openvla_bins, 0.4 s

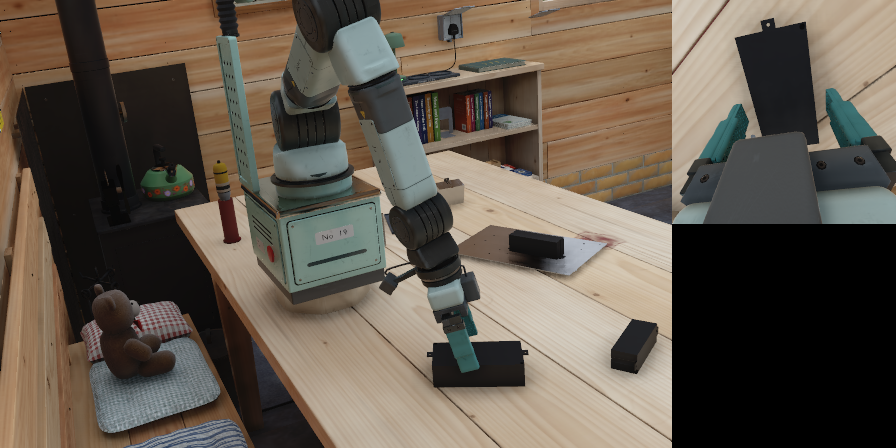R 208 191 1116, 36 89 27, -16 35 -92, 94. Camera 622, -11 -94 -33

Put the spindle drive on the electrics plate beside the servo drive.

133 141 133 128 128 128 255
